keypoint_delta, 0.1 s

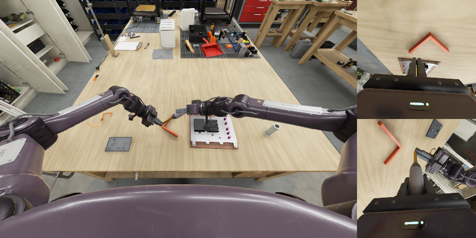R 12 491 392, -79 52 32, -61 -62 -50, 36. L -108 601 384, 55 83 0, -1 0 100, 3. Base. Head 0 55. Camera 719, 0 82 57, 100 0 0

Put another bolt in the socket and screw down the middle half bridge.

R499500500478478482521522518 L501497501502500496502500505 B500500500
